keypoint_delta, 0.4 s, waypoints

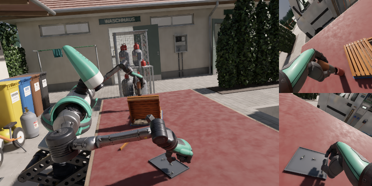R 105 438 669, -12 95 29, 92 0 38, 0, tips 18 36 107, 18 58 108, 6 43 74, -10 40 66, -22 39 59. L -30 300 1487, -1 100 0, -98 -1 -22, 25, tips 14 -26 124, 20 -65 125, 3 -67 126, -13 -59 121, -27 -61 109. Base. Camera 481, -2 22 97, 100 9 0

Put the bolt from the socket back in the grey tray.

R500500500504500501496500498t500500500i500500500m500501500r500500499l500500500 L500509499514500504486500497t504469488i500518494m501514495r500500500l500500500
